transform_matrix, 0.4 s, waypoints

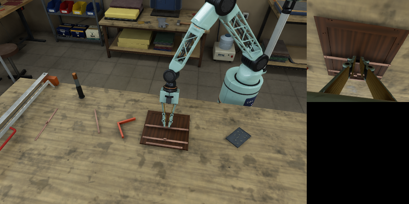R 103 -779 44, 31 -22 -93, 59 81 1, 16. Base. Camera 855 -1258 1120, -64 32 -70, 45 89 0
matrix: -0.747 0.590 0.307 0.103 0.548 0.807 -0.218 -0.779 -0.377 0.005 -0.926 0.044; gripper: 0.016
base: 0.000 0.000 0.000

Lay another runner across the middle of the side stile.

matrix: -0.746 0.594 0.303 0.104 0.550 0.805 -0.224 -0.777 -0.377 -0.001 -0.926 0.041; gripper: 0.000
